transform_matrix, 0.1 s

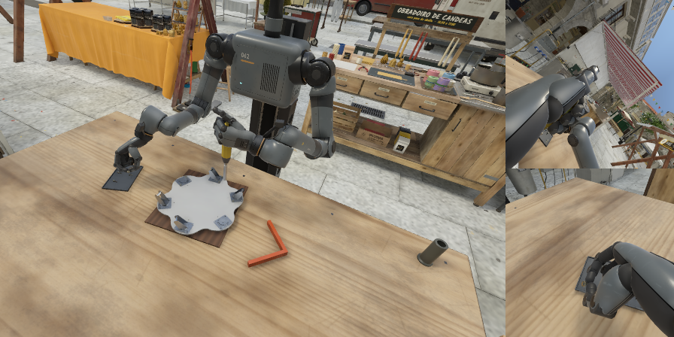R 606 -259 64, 43 40 -81, 41 -89 -22, 0, tips 17 40 107, 24 53 109, 6 44 68, -13 41 61. L 452 26 322, -44 -88 15, -89 42 -14, 0, tips 70 -93 79, 24 -38 70, 6 -37 69, -12 -33 65. Camera 1036 404 690, -72 -30 -63, -46 88 11
right matrix: 0.803 0.409 0.433 0.606 0.236 -0.886 0.399 -0.259 0.547 -0.219 -0.808 0.064; gripper: 0.000; thumb: 0.017 0.040 0.107; index: 0.024 0.053 0.109; middle: 0.006 0.044 0.068; ring: -0.013 0.041 0.061
left matrix: -0.063 -0.894 -0.443 0.452 0.194 0.425 -0.884 0.026 0.979 -0.142 0.146 0.322; gripper: 0.000; thumb: 0.070 -0.093 0.079; index: 0.024 -0.038 0.070; middle: 0.006 -0.037 0.069; ring: -0.012 -0.033 0.065

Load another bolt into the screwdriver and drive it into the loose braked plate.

right matrix: 0.697 0.573 0.431 0.593 0.269 -0.767 0.583 -0.243 0.664 -0.290 -0.689 0.068; thumb: 0.018 0.042 0.106; index: 0.024 0.049 0.107
left matrix: -0.051 -0.848 -0.528 0.446 0.193 0.510 -0.838 -0.018 0.980 -0.144 0.138 0.340; thumb: 0.067 -0.095 0.079; index: 0.024 -0.039 0.066; middle: 0.006 -0.039 0.064; ring: -0.013 -0.036 0.060
